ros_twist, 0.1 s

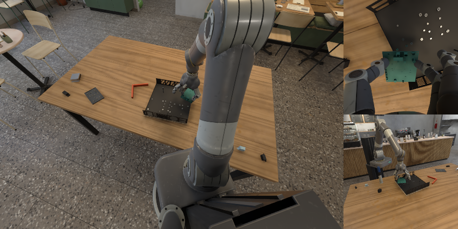R 524 -114 129, -1 1 -100, 81 58 0, 62, tips 0 -41 176, 30 94 176, 0 44 178, -30 94 176. Base. Head -15 58. Camera 6 138 800, 51 -14 -85, -26 -97 0

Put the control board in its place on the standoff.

twist: {linear: {x: 0.070, y: 0.222, z: 0.001}, angular: {x: 0.01, y: 0.01, z: 0.42}}
gripper: {position: 0.047}
thumb: {thumb_x: 0.000, thumb_y: 0.000, thumb_z: 0.000}
index: {index_x: 0.000, index_y: 0.000, index_z: 0.000}
middle: {middle_x: 0.000, middle_y: 0.000, middle_z: 0.000}
ring: {ring_x: 0.000, ring_y: 0.000, ring_z: 0.000}
cmd_vel: {linear: {x: 0.000, y: 0.000}, angular: {z: 0.00}}
head: {pan: 0.00, tilt: 0.00}
